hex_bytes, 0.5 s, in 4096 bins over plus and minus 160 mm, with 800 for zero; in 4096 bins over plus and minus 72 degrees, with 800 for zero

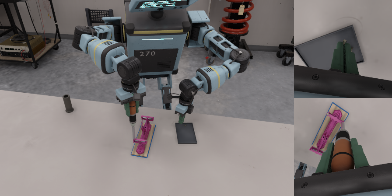R -64 614 728, 1 100 -1, -84 0 -54, 30. L 181 813 886, -7 100 -2, 56 6 83, 2. Base. Camera 861, 0 60 80, 100 0 0

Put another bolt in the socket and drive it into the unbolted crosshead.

7EA77C643800800800FFF9756CF70B9EAAD1623FF3800800800
